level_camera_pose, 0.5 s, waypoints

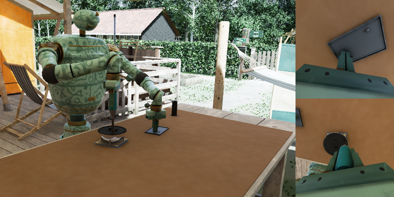R -161 302 1309, 0 100 0, -12 0 -99, 37. L 59 503 1535, 0 100 0, 91 0 42, 2. Base. Camera 522, 1 20 98, 100 -3 0
R460575577500600500488500401037 L515626634500600500591500542002 B500500500

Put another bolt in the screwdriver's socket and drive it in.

R460576577500600500488500401028 L510616632495600496579507561000
